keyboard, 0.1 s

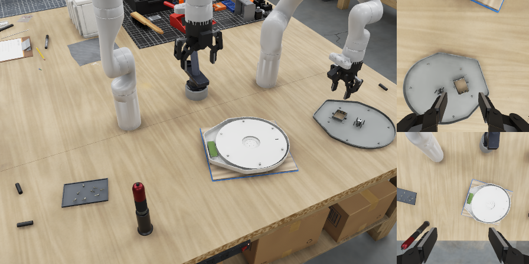R 1 587 952, 0 100 0, 90 0 44, 85. L 547 832 1152, -1 100 0, -51 -1 86, 56. Camera 1741, 0 67 74, 100 0 0

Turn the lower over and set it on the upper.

L> d9 f10 w5 q4
